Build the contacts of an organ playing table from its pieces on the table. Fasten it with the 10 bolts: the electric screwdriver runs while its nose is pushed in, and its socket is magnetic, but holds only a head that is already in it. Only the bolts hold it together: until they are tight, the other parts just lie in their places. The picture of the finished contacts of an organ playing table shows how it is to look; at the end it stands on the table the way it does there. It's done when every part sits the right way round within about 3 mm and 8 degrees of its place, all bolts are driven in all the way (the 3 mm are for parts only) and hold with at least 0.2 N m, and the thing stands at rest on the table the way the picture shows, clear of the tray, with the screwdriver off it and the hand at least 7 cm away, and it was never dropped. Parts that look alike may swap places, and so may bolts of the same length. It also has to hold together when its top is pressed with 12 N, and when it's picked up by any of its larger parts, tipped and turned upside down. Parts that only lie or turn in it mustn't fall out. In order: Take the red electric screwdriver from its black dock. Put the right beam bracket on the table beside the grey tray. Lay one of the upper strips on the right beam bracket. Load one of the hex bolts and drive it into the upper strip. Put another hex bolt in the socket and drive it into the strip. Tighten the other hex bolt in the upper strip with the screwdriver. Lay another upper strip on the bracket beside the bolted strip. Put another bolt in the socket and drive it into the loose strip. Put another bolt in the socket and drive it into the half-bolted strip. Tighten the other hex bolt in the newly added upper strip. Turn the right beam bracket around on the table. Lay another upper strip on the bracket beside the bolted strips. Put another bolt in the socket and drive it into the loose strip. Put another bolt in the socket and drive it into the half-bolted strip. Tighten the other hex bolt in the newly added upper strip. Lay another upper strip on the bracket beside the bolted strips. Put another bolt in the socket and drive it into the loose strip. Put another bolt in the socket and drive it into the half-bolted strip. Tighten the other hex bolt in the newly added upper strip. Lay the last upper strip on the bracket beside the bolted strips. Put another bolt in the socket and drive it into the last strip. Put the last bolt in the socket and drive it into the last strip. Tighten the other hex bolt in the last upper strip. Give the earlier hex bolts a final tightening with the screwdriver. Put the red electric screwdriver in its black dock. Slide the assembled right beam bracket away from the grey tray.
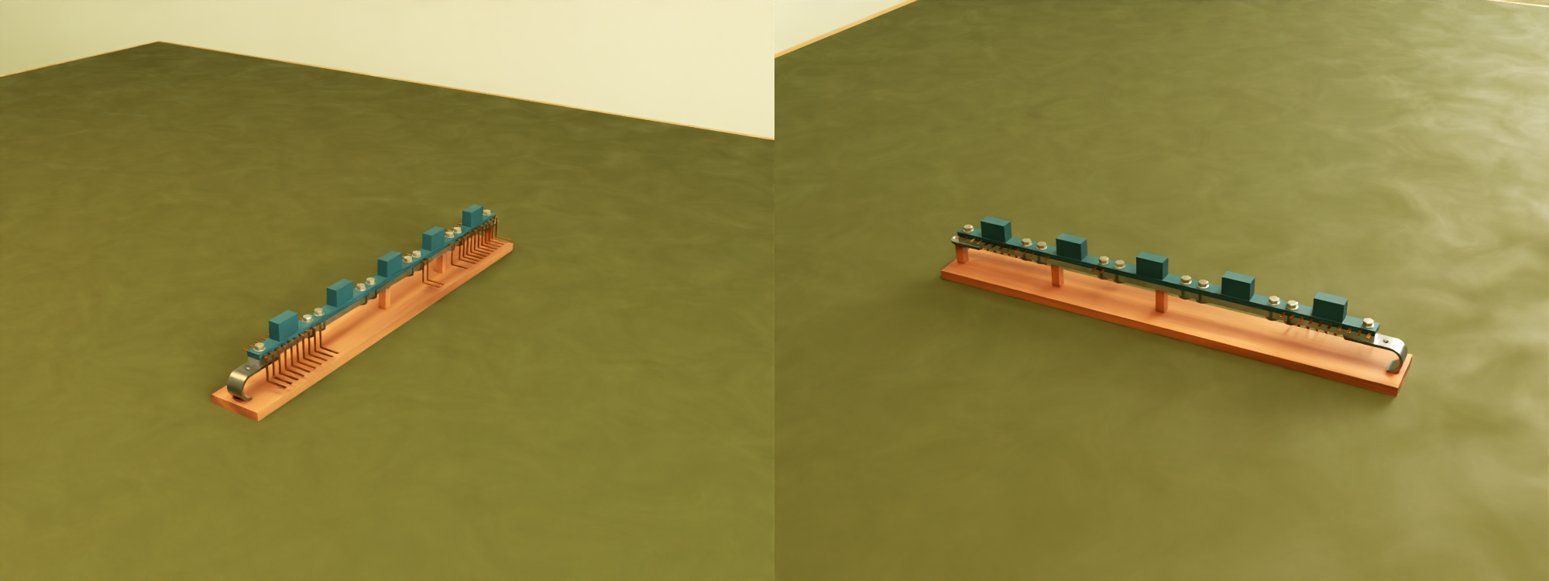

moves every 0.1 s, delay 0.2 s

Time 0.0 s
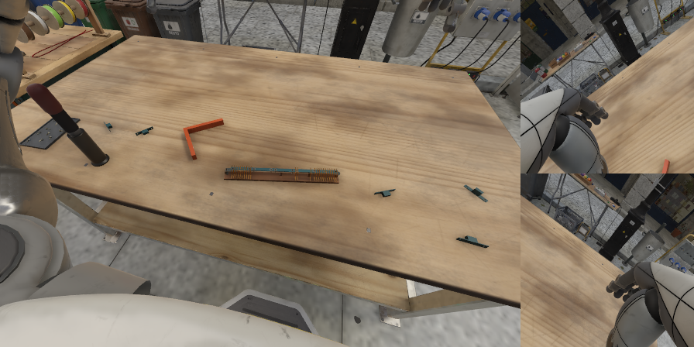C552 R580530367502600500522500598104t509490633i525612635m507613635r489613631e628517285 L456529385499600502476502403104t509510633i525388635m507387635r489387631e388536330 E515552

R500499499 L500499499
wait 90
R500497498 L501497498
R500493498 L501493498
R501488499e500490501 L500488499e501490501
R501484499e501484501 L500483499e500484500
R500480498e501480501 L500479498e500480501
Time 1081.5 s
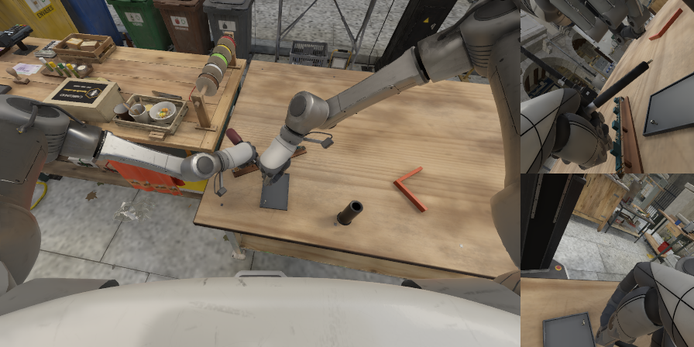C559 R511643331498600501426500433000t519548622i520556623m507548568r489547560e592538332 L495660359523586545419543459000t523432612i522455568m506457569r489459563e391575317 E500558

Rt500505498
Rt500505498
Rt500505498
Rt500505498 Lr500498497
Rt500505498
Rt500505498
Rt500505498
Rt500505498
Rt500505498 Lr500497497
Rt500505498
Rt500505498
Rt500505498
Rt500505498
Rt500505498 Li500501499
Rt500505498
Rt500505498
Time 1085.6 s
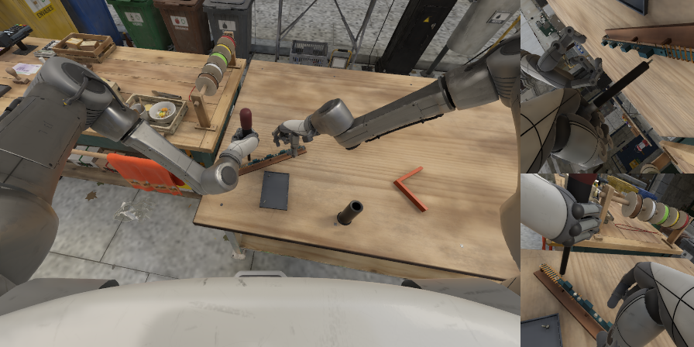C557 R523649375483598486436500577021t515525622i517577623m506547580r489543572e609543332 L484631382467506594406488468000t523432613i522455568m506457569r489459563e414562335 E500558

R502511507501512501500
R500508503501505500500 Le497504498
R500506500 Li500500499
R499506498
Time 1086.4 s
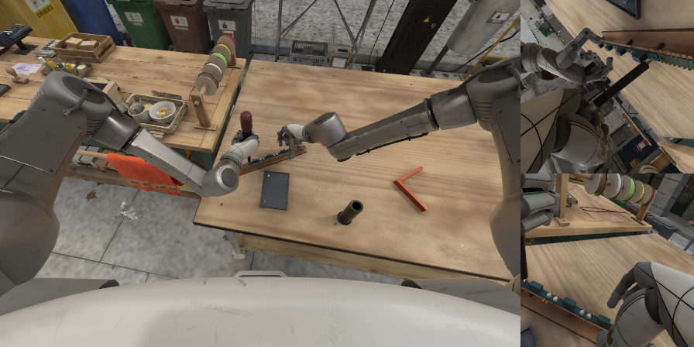C559 R522662374478597490458499591021t515525622i517577623m506547580r489543572e608559324 L482637376467506594406488468000t523432613i522455568m506457569r489459563e410572328 E500558

hold
R500499499 Lm499493496r500497497
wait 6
Lr500498498
hold
hold
Lm500493495
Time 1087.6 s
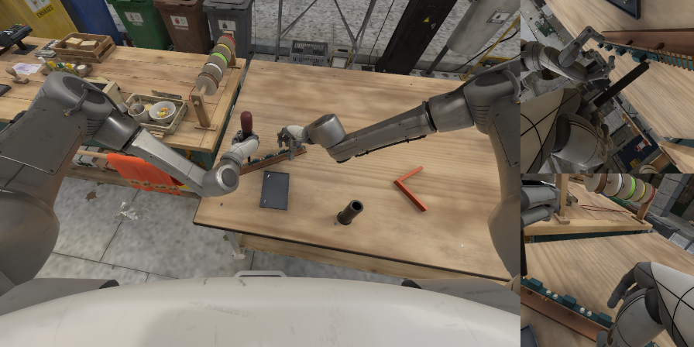C559 R522663374478597491458499591021t515525622i517577623m506547580r489543572e608561324 L482637376467506594406488468000t523432613i522455568m505457569r489459563e410572328 E500558

hold
hold
hold
Lm500493496
hold
hold
hold
hold
hold
hold
Lr499498497
hold
hold
hold
hold
hold
hold
Lr500498497
hold
hold
hold
hold
hold
Lm500493495
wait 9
Lr500497498
hold
hold
hold
hold
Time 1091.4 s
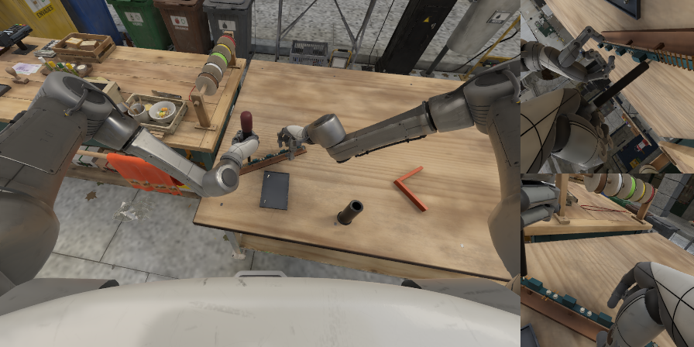C559 R522663374478597491458499591021t515525622i517577623m506547580r489543572e608561324 L482637376467506594406488468000t523432613i522455568m506457569r489459563e410572328 E500558

Lr500498497
hold
hold
hold
Lm500493496
hold
hold
hold
hold
Li499500500
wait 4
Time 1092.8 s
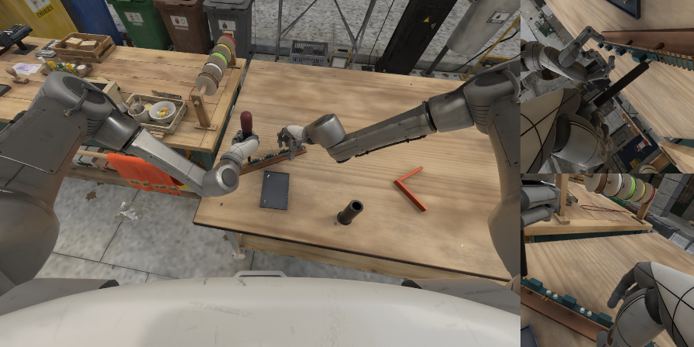C559 R522663374478597491458499591021t515525622i517577623m506547580r489543572e608561324 L482637376467506594406488468000t523432613i522455569m506457569r489459563e410572328 E500558

hold
Li500501499
Lr499498497
hold
hold
Li500500499
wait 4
Lm499493496
hold
Lr500497498
hold
L500499498499500499500
L500500498499499499500m500493495
Lr500498497
L499500499
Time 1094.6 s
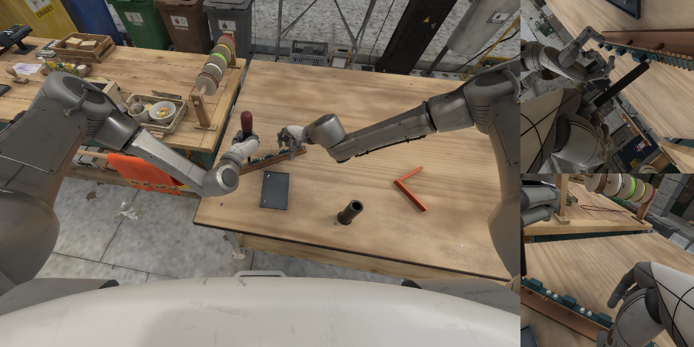C559 R522663374478597491458499591021t515525622i517577623m506547580r489543572e608561324 L482637376467506594406488468000t523432613i522455568m505456569r489459564e409572328 E500558

L499500499
hold
L500499498
L500500499
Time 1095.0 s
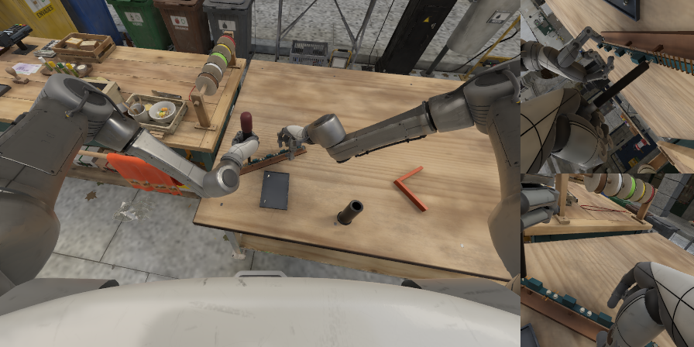C559 R522663374478597491458499591021t515525622i517577623m506547580r489543572e608561324 L482638376467506594406489467000t523432613i522455568m506457569r489459563e410573328 E500558

hold
hold
hold
hold
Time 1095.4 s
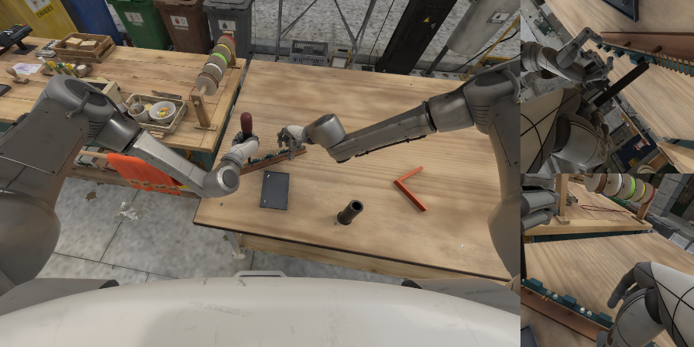C559 R522663374478597491458499591021t515525622i517577623m506547580r489543572e608561324 L482638376467506594406489467000t523432613i522455568m506457569r489459563e410573328 E500558

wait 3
Lm501493495
Li501500499
hold
Lm500493496
hold
Li499501499
Lm499493496
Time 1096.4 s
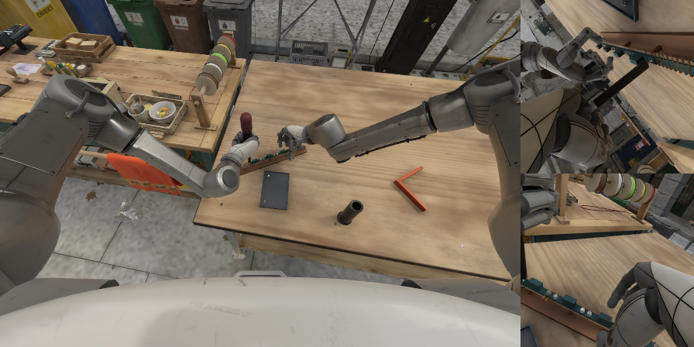C559 R522663374478597491458499591021t515525622i517577623m506547580r489543572e608561324 L482638376467506594406488467000t523432612i523455568m507457569r489459563e410573328 E500558

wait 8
Lr499498497
hold
hold
Li500500499
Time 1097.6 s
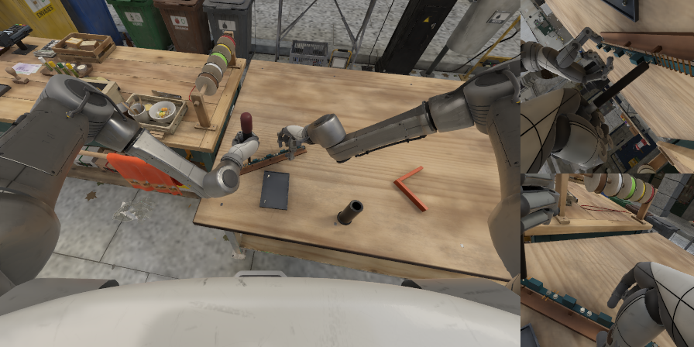C559 R522663374478597491458499591021t515525622i517577623m506547580r489543572e608561324 L482638376467506594406489467000t523432613i522455568m506457569r489459563e410573328 E500558

hold
hold
Lr500498497
Li499500499m500493495
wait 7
Li500500499r500498498
hold
hold
hold
Lm500493496
hold
hold
L500499498
L500500498i500500499
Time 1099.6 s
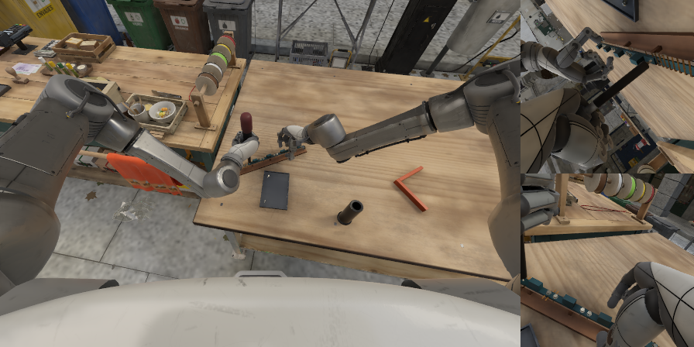C559 R522663374478597491458499591021t515525622i517577623m506547580r489543572e608561324 L482638376467506594406489467000t523432612i522455568m506457569r489459563e410573328 E500558

hold
hold
L500500499
hold
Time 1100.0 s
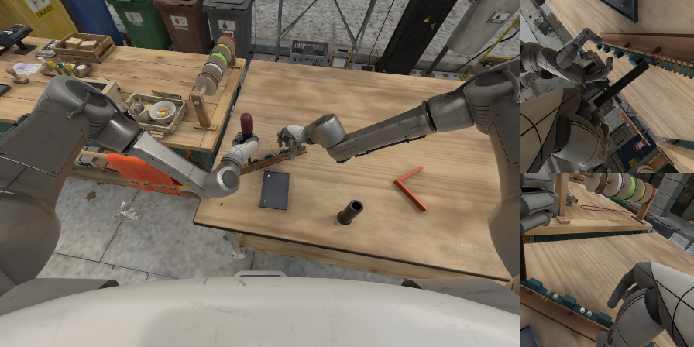C559 R522663374478597491458499591021t515525622i517577623m506547580r489543572e608561324 L482639376467506594406489467000t523432612i522455568m506457569r489459563e410573327 E500558

Lr500498497
L500499499
L500500499
hold
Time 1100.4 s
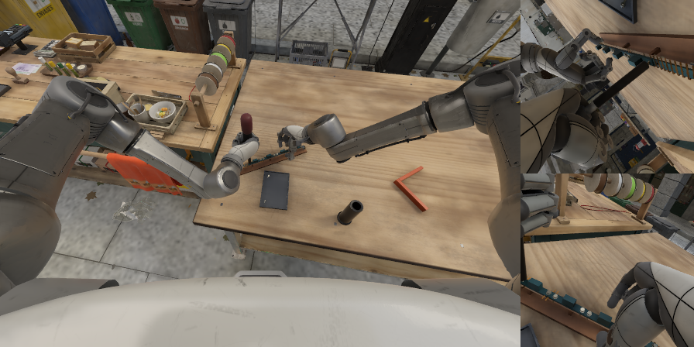C559 R522663374478597491458499591021t515525622i517577623m506547580r489543572e608561324 L482639376467506594406488467000t523432612i522455568m506457569r489459563e410574327 E500558

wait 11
Li500501500m499493495
hold
hold
hold
hold
Li500500499
hold
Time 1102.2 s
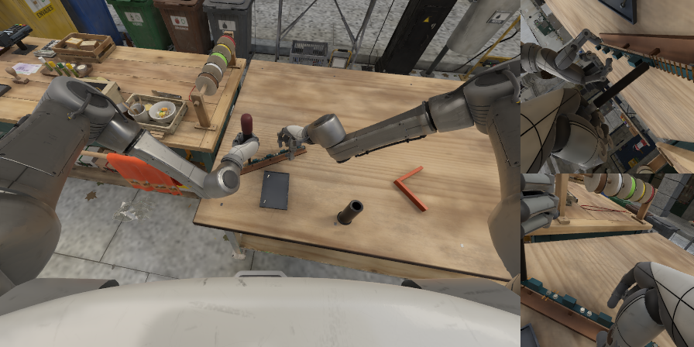C559 R522663374478597491458499591021t515525622i517577623m506547580r489543572e608561324 L482639376467506594406489468000t523432613i522455568m506457569r489459563e410574327 E500558

hold
Lm500493496
hold
hold
hold
Lr499497498
Lm500493496
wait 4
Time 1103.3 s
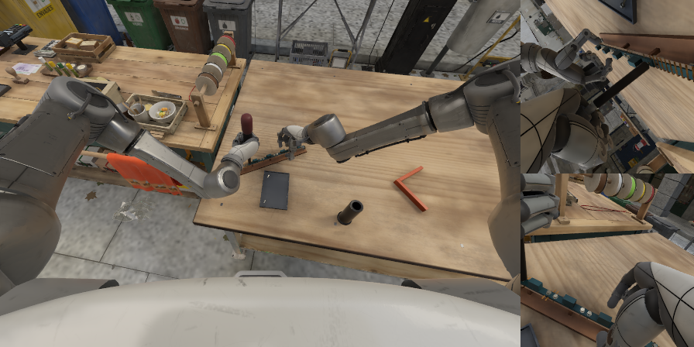C559 R522663374478597491458499591021t515525622i517577623m506547580r489543572e608561324 L482639376467506594406489467000t523432613i522455568m506456569r489459563e410574327 E500558

Lr500498497
hold
Lm501493495
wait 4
Li499500499
Lm499493496
hold
hold
Lr500498497
hold
Li500500499
hold
Lm500493495
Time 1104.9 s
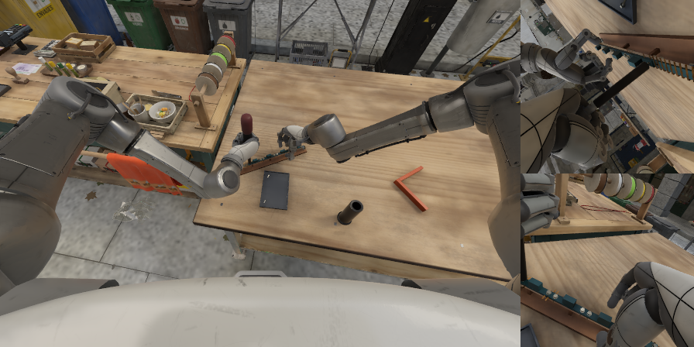C559 R522663374478597491458499591021t515525622i517577623m506547580r489543572e608561324 L482639376467506594406488468000t523432613i522455568m506457569r489459563e410574327 E500558

hold
L500500499
hold
L499501498
hold
L500501499
L500501499
Li500500499
L500501498
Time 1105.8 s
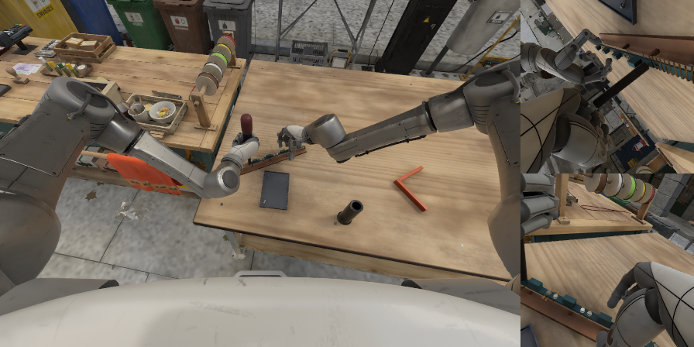C559 R522663374478597491458499591021t515525622i517577623m506547580r489543572e608561324 L482640376467507594406489468000t523432613i522455568m506457569r489459563e410574327 E500558

L500502498r500498498
hold
hold
hold
L500502499
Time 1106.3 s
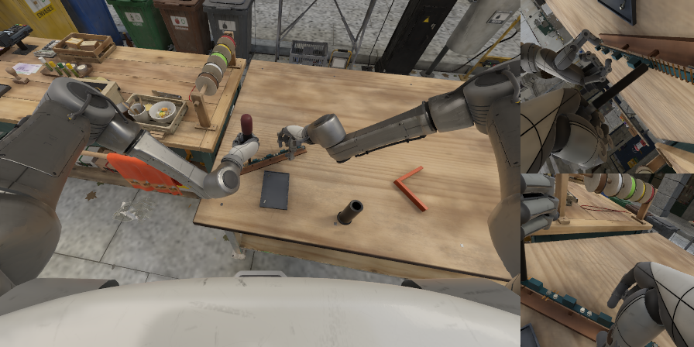C559 R522663374478597491458499591021t515525622i517577623m506547580r489543572e608561324 L482640376467507594406489468000t523432613i522455568m506457569r489459563e410574327 E500558

hold
hold
Lm500493496
hold
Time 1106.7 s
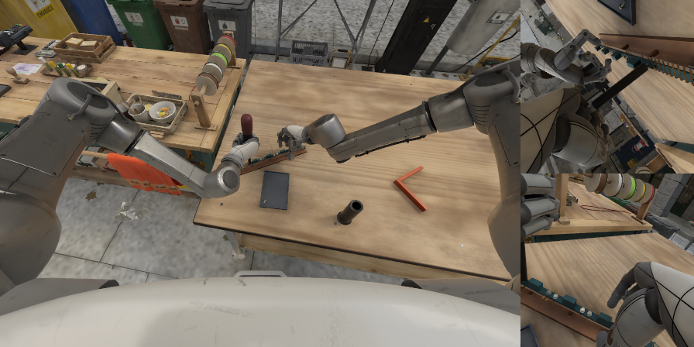C559 R522663374478597491458499591021t515525622i517577623m506547580r489543572e608561324 L482640376467507594406489468000t523432613i522455568m506457569r489459563e410574327 E500558

hold
hold
hold
hold
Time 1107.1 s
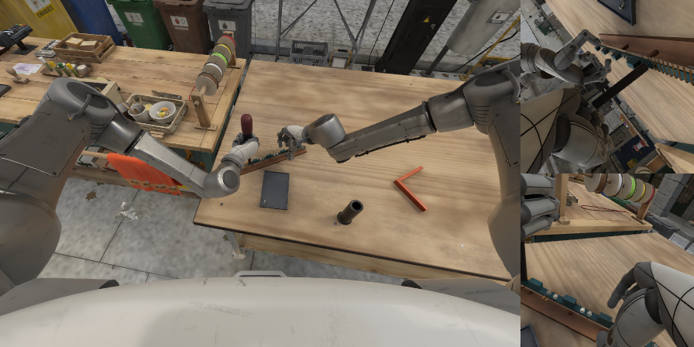C559 R522663374478597491458499591021t515525622i517577623m506547580r489543572e608561324 L482640376467507594406489468000t523432613i522455568m506457569r489459563e410574327 E500558

hold
L500502498
hold
L500502499
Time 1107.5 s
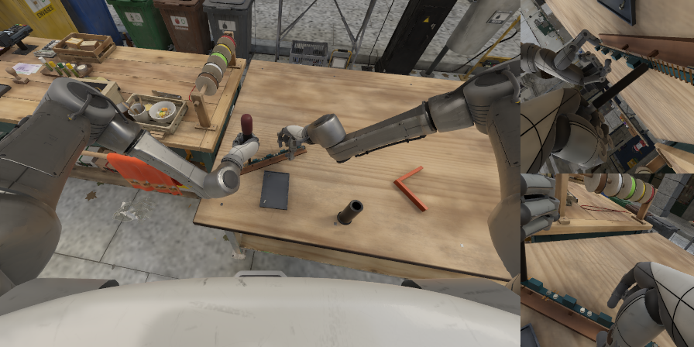C559 R522663374478597491458499591021t515525622i517577623m506547580r489543572e608561324 L482640376467507594406489468000t523432613i522455568m506457569r489459563e410574327 E500558

L500503499
L500503498i501500499
hold
L499503498
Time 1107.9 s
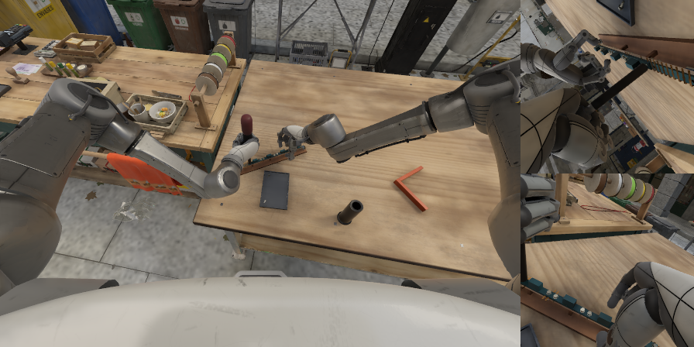C559 R522663374478597491458499591021t515525622i517577623m506547580r489543572e608561324 L482641376467507594406489468000t523432613i522455568m506457569r489459563e410575327 E500558

hold
L500503498i499501499
hold
hold
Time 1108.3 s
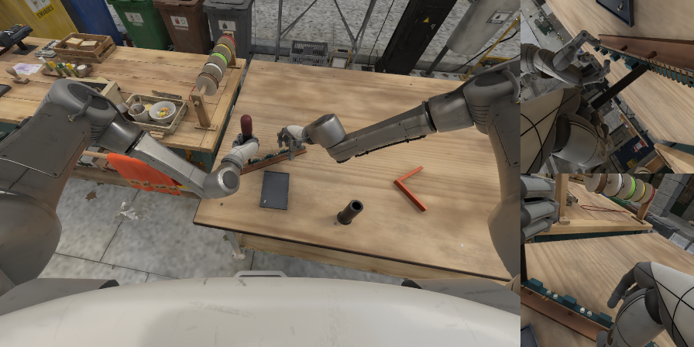C559 R522663374478597491458499591021t515525622i517577623m506547580r489543572e608561324 L482641376467508594406489468000t523432612i523455568m506457569r489459563e410575327 E500558

hold
Li500500499
hold
hold
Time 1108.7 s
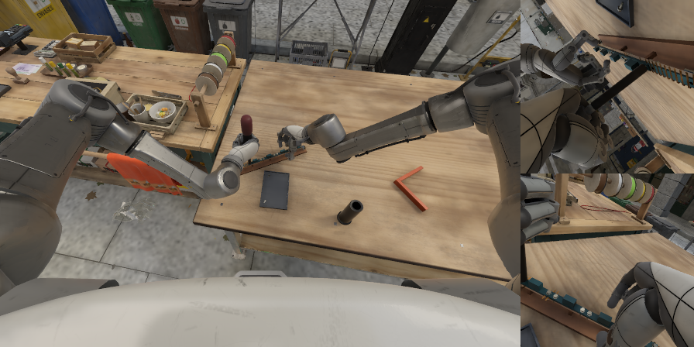C559 R522663374478597491458499591021t515525622i517577623m506547580r489543572e608561324 L482641376467508594406489468000t523432613i522455568m506457569r489459563e410575327 E500558

hold
hold
hold
hold
